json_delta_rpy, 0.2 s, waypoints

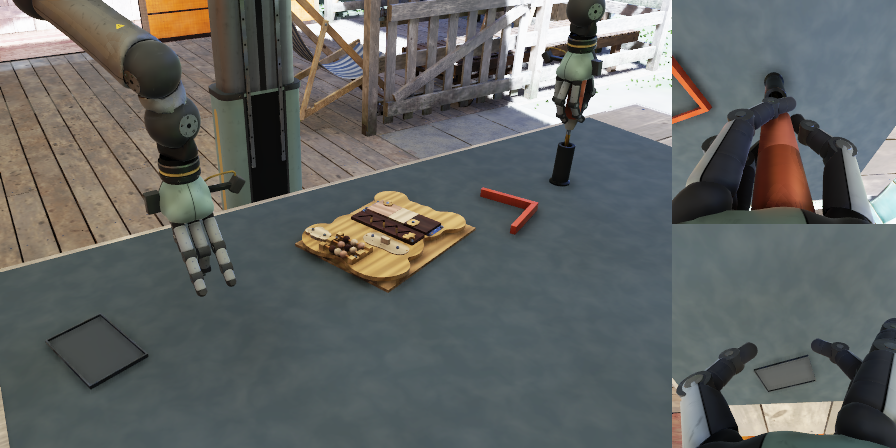R 521 -410 115, 1 0 -100, 100 0 1, 60, tips 0 -39 137, 23 103 129, 0 38 139, -23 102 129. L 486 526 175, 2 11 -99, 0 99 11, 27, tips 0 15 144, 23 4 143, 0 -30 146, -23 -2 146. Base. Camera 1330 -640 644, -74 46 -50, 53 85 0

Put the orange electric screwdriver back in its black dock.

{"right": {"position": {"x": -0.1, "y": -0.1, "z": 0.0}, "rotation": {"roll": 0.1, "pitch": 0.0, "yaw": 0.0}, "thumb": {"thumb_x": 0.0, "thumb_y": -0.6, "thumb_z": -0.5}, "index": {"index_x": 0.0, "index_y": -0.6, "index_z": -0.3}, "middle": {"middle_x": 0.0, "middle_y": -0.1, "middle_z": 0.1}, "ring": {"ring_x": 0.0, "ring_y": 0.6, "ring_z": 0.1}}, "left": {"position": {"x": 0.7, "y": 1.6, "z": -25.3}, "rotation": {"roll": -0.1, "pitch": -0.2, "yaw": 0.0}, "grip": 0.10, "thumb": {"thumb_x": 0.0, "thumb_y": -17.0, "thumb_z": -7.9}, "index": {"index_x": 0.0, "index_y": -0.2, "index_z": 0.0}, "middle": {"middle_x": 0.0, "middle_y": 28.1, "middle_z": -10.1}, "ring": {"ring_x": 0.0, "ring_y": -1.1, "ring_z": 0.1}}, "base": {"forward": 0.0, "left": -0.1, "turn_left": 0.0}}
